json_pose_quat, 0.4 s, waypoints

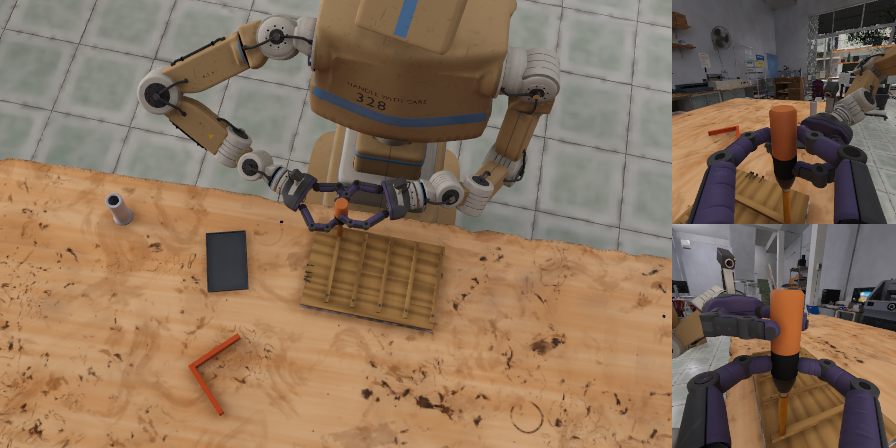R 350 -87 148, 39 92 -2, 92 -39 -1, 23, tips 0 -19 130, 0 20 130. L 347 -89 188, 36 -93 0, -93 -36 0, 23, tips 0 20 145, 0 -20 145. Base. Camera 995 -35 1742, -37 -4 -93, -16 99 2
{"right": {"position": [0.350, -0.087, 0.148], "rotation": [0.389, -0.596, -0.395, -0.581], "gripper": 0.023, "thumb": [0.000, -0.019, 0.130], "index": [0.000, 0.020, 0.130]}, "left": {"position": [0.347, -0.089, 0.188], "rotation": [0.398, 0.583, -0.401, 0.583], "gripper": 0.023, "thumb": [0.000, 0.020, 0.145], "index": [0.000, -0.020, 0.145]}, "base": [0.000, 0.000, 0.000]}

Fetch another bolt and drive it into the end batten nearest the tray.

{"right": {"position": [0.350, -0.087, 0.144], "rotation": [0.389, -0.592, -0.396, -0.584], "gripper": 0.009, "thumb": [0.000, -0.002, 0.119], "index": [0.000, -0.006, 0.114]}, "left": {"position": [0.345, -0.087, 0.186], "rotation": [0.396, 0.586, -0.401, 0.582], "gripper": 0.009, "thumb": [0.000, -0.005, 0.133], "index": [0.000, 0.017, 0.126]}}
